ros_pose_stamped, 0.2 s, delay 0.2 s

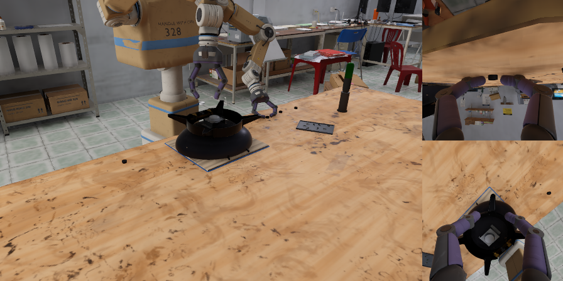R 465 -248 237, 12 -19 -97, -83 -56 1, 46, tips 0 -31 146, 0 31 147. L 402 223 3, 71 -33 -62, 43 90 0, 24, tips 0 21 130, 0 -19 130. Base. Camera 1138 -950 542, -61 66 -43, 73 68 0
right_pose: {position: {x: 0.4647, y: -0.2479, z: 0.2374}, orientation: {x: 0.877, y: -0.467, z: 0.098, w: 0.055}}
right_gripper: {position: 0.0458}
right_thumb: {thumb_x: 0.0000, thumb_y: -0.0314, thumb_z: 0.1456}
right_index: {index_x: 0.0000, index_y: 0.0310, index_z: 0.1469}
left_pose: {position: {x: 0.4024, y: 0.2230, z: 0.0025}, orientation: {x: 0.197, y: 0.878, z: -0.095, w: 0.425}}
left_gripper: {position: 0.0238}
left_thumb: {thumb_x: 0.0000, thumb_y: 0.0211, thumb_z: 0.1295}
left_index: {index_x: 0.0000, index_y: -0.0193, index_z: 0.1303}
base: {forward: 0.0000, left: 0.0000, turn_left: 0.000}

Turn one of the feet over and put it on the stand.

right_pose: {position: {x: 0.4647, y: -0.2477, z: 0.2375}, orientation: {x: 0.877, y: -0.467, z: 0.098, w: 0.055}}
right_gripper: {position: 0.0459}
right_index: {index_x: 0.0000, index_y: 0.0310, index_z: 0.1470}
left_pose: {position: {x: 0.4016, y: 0.2215, z: 0.0343}, orientation: {x: 0.202, y: 0.904, z: -0.082, w: 0.367}}
left_gripper: {position: 0.0224}
left_thumb: {thumb_x: 0.0000, thumb_y: 0.0206, thumb_z: 0.1299}
left_index: {index_x: 0.0000, index_y: -0.0180, index_z: 0.1299}
base: {forward: 0.0000, left: 0.0001, turn_left: 0.000}
